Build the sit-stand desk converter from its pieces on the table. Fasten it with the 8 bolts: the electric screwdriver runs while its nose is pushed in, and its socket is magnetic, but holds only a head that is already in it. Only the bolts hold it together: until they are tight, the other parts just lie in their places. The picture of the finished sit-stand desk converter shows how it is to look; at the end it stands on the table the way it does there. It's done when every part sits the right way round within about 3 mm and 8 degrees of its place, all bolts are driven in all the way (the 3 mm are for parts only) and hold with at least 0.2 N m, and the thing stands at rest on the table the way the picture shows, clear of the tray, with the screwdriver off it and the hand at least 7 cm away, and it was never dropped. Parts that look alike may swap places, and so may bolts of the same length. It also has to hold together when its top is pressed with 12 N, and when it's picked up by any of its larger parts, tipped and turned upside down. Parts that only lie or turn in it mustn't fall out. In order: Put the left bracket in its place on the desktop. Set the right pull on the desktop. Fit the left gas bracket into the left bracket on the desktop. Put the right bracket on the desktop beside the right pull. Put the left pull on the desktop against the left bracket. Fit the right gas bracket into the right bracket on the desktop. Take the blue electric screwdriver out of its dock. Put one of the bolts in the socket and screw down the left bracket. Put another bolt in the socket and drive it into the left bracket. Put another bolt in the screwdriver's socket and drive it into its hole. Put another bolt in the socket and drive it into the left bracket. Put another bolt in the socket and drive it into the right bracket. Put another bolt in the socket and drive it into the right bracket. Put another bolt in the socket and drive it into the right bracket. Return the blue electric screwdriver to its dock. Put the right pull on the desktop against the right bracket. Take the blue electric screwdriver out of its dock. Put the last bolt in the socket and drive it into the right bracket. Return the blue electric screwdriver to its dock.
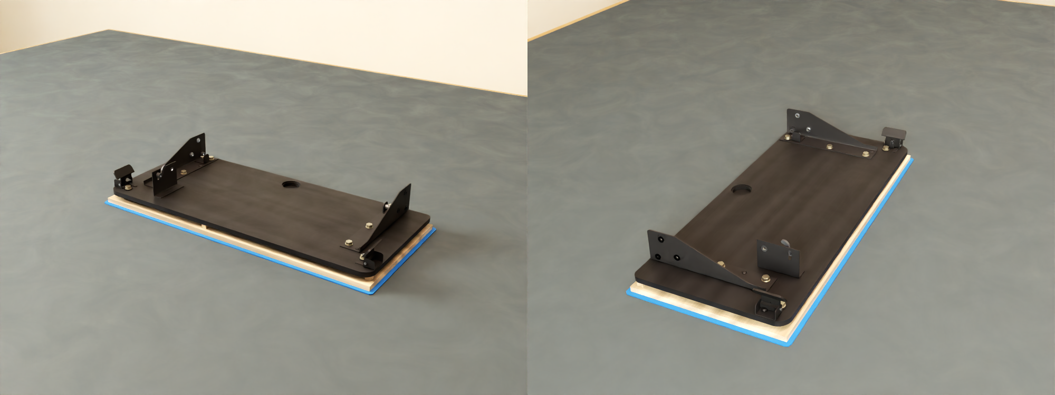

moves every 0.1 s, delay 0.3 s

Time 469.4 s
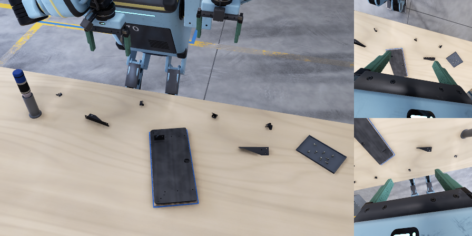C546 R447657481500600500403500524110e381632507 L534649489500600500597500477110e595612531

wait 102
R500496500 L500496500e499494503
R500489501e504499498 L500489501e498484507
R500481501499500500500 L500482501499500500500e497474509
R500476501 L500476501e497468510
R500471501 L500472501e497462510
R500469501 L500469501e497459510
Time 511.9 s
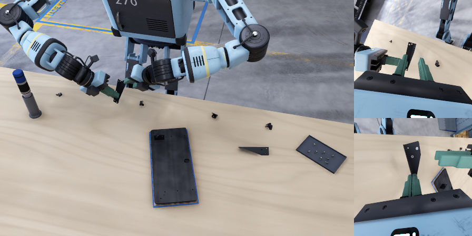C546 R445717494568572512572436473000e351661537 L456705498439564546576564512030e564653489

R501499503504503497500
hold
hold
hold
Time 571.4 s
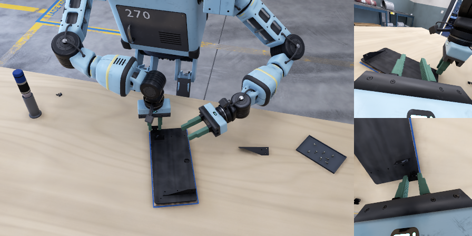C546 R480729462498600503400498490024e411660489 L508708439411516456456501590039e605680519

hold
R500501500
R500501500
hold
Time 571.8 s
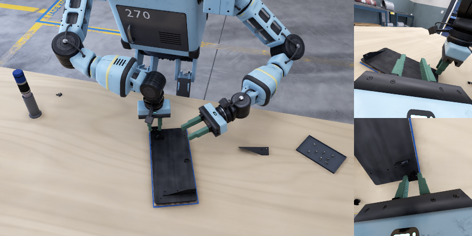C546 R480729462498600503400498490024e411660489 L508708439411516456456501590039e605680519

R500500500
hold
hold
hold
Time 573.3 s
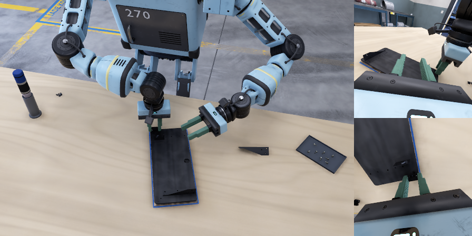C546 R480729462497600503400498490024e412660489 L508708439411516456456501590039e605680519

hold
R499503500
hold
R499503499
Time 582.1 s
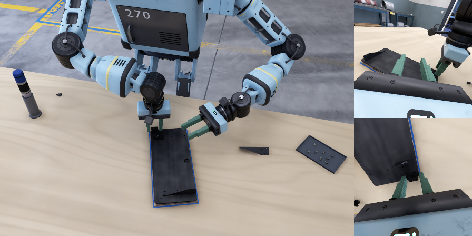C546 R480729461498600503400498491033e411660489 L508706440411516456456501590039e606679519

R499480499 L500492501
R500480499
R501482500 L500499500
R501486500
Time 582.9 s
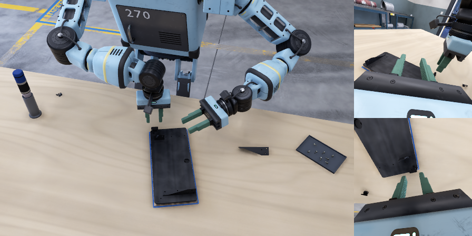C546 R481716461498600503400498491033e410654486 L508701440411516456456501590039e609675517

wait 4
L499500500
L497499500
L495499500500501499500
L493499500501502499500
L491499500501502499500
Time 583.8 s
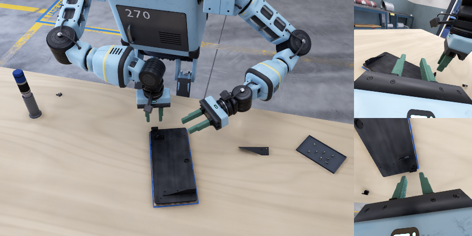C546 R481716461498600503400498491033e410654486 L508701440411516456456501590039e609675517

L490498500500501498500
L490498500500501498500
L490498500501502498500e499495487
L489497500501502498500
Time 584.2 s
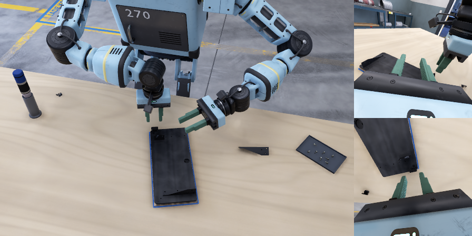C546 R481716461498600503400498491033e410654486 L505700440411517459458500591039e609673514

L489496500500501498500
L491496500500501497500
L493497499500501497500
L495495498499501498500e500487487
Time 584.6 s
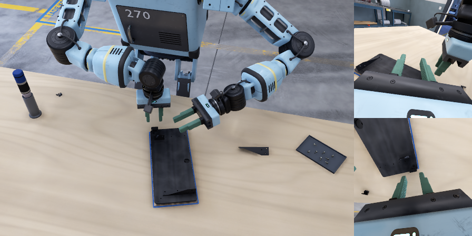C546 R481716461498600503400498491033e410654486 L500699440410520461460501592039e609670507

L496495499499500498500
L498494499499500498500
L500494498499500498500
L502493498499499499500e502481489
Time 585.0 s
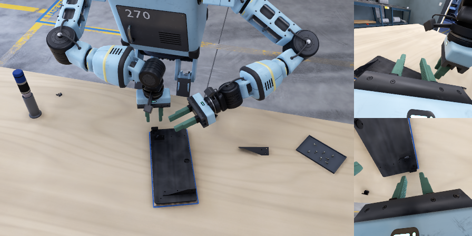C546 R481716461498600503400498491033e410654486 L497698440411523462461503592039e609664500

L504492497e503478490
L505490498499499500500e503477492
L507490498e504478494
L508492499500498501500e504482497
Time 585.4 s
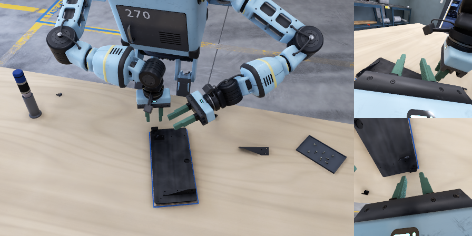C546 R481716461498600503400498491033e410654486 L496695439412525460461506592039e609657495

L508491499500498502500e504483499
L508489499499499502500e504483500
L508492501500499502500e504486501
L508492501500499502500e504487502
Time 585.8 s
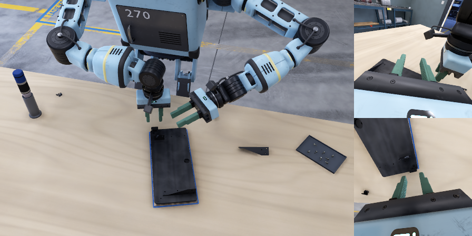C546 R481716461498600503400498491033e410654486 L499691438412524458459506591039e611648493

L508491501500500503500
L508492501501500503500e504489503
L507494502501500502500
L506493502500500502500e503492503
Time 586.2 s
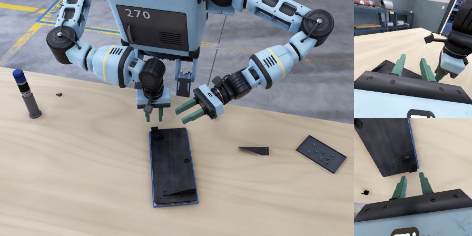C546 R481716461498600503400498491033e410654487 L503686438412521457457505590039e613640494

L505494502501500503500
L504495502
L503496502500500501500
L502498501500500501500e500496500
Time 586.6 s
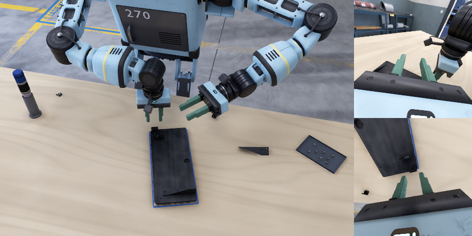C546 R481716461498600503400498491033e410654486 L506683439412518457457503590039e615637495

L501499500
L500499500
hold
hold
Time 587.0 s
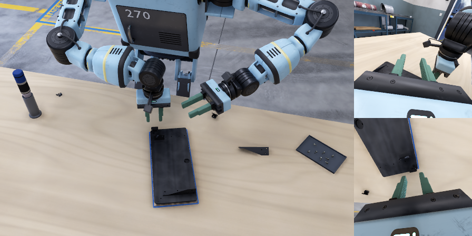C546 R481716461498600503400498491033e410654486 L508682440411516457456501590039e615635496

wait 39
R499500500
R496498500
R491496500
R485494500
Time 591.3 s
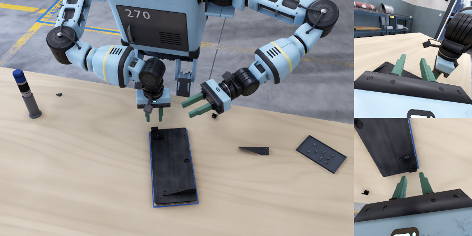C546 R481716461498600503400498491033e409654486 L508682440411516457456501590039e615635496

R480492501
R472488501
R466485501
R464484501
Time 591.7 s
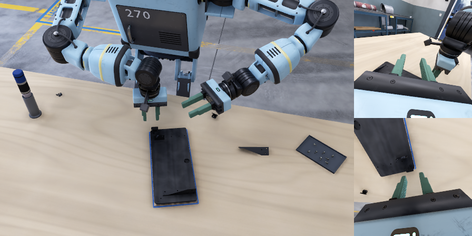C546 R477714461498600503400498491033e406653487 L508682440411516457457501590039e615635496

R464484502
R463484502
R463483502
R463484501
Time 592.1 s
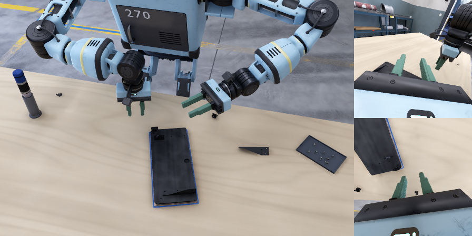C546 R463708462498600503400498491033e392649489 L508682440411516457457501590039e615635496

R463484500
R463484500
R465485500
R470487500
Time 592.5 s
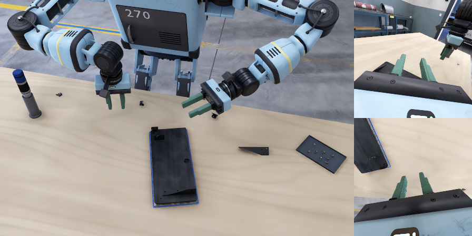C546 R446701463498600503400498491033e378645495 L508682440411516457457501590039e615635496

R476490501
R483494501
R490497500
R496498500
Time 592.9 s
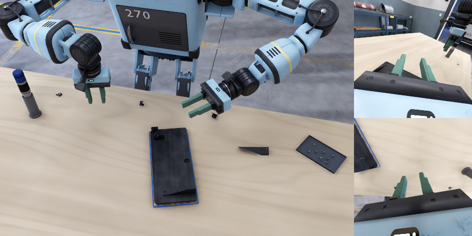C546 R431694463498600503400498491033e367640502 L508682440411516457457501590039e615635496

hold
R500500500
hold
hold
